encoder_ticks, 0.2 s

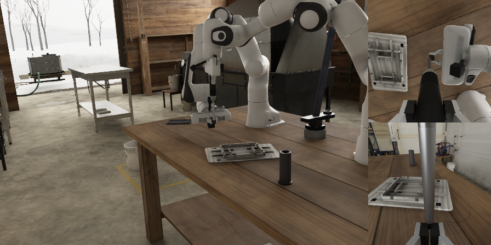R joints -48 27 32 154 89 68 3, 420 -250 101, 33 94 -14, 94 -33 0, 2. L joints 38 30 27 85 -16 67 48, 423 -240 303, 4 -1 -100, -34 -94 0, 31. Camera 1281 1202 523, -42 -87 -24, -89 45 -6
1500,2351,2409,3805,3061,2824,2078,2,2482,2389,2354,3010,1863,2811,2594,31

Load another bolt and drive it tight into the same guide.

1499,2349,2410,3805,3060,2828,2080,0,2480,2387,2355,3014,1865,2808,2593,0
